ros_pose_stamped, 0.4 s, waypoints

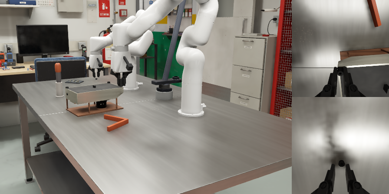R 119 -775 41, 0 0 -100, 100 0 0, 25. L 311 82 145, -1 0 -100, 100 0 -1, 14. Camera 983 1499 439, -48 -84 -23, -87 50 0
right_pose: {position: {x: 0.1189, y: -0.7746, z: 0.0408}, orientation: {x: 0.706, y: 0.708, z: 0.001, w: 0.000}}
right_gripper: {position: 0.0246}
left_pose: {position: {x: 0.3112, y: 0.0819, z: 0.1446}, orientation: {x: -0.706, y: -0.708, z: 0.003, w: 0.002}}
left_gripper: {position: 0.0138}

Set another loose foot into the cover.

right_pose: {position: {x: 0.1191, y: -0.7745, z: 0.0409}, orientation: {x: 0.706, y: 0.708, z: 0.001, w: 0.000}}
left_pose: {position: {x: 0.3132, y: 0.0830, z: 0.1424}, orientation: {x: -0.709, y: -0.706, z: 0.001, w: -0.003}}
left_gripper: {position: 0.0062}
